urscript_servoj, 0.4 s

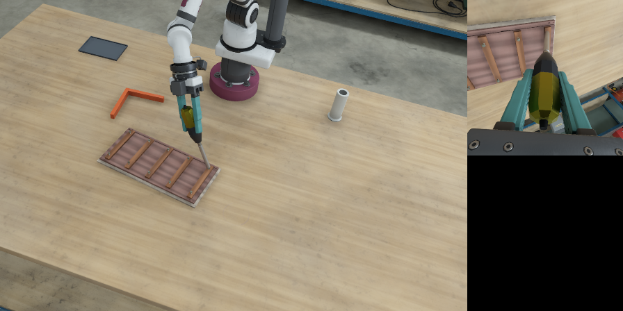R joints 15 17 125 43 35 -51, 393 -4 915, 38 31 -87, 20 89 40, 33. Camera 1196 291 1781, -65 -14 -75, -31 95 9
servoj([0.2576, 0.2890, 2.1886, 0.7500, 0.6038, -0.8894])
rq_move(149)

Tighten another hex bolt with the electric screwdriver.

servoj([0.2459, 0.2397, 2.1621, 0.5860, 0.6253, -0.7366])
rq_move(181)
